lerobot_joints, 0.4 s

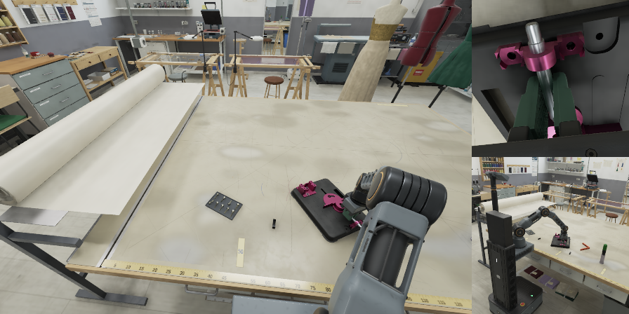R joints 30 50 85 0 45 -57, 518 -263 803, 1 0 -100, -45 89 0, 10. Torso joints 465. Base. Camera 25 174 1502, 76 7 -64, 9 -100 0
{"j1.pos": 29.8, "j2.pos": 50.0, "j3.pos": 84.7, "j4.pos": 0.1, "j5.pos": 45.1, "j6.pos": -56.6, "grip.pos": 10, "t1.pos": 464.9, "forward.pos": 0.0, "left.pos": 0.0, "turn_left.pos": 0.0}

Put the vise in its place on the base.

{"j1.pos": 29.8, "j2.pos": 50.0, "j3.pos": 84.7, "j4.pos": 0.1, "j5.pos": 45.1, "j6.pos": -56.9, "grip.pos": 21, "t1.pos": 464.9, "forward.pos": 0.0, "left.pos": 0.0, "turn_left.pos": 0.0}
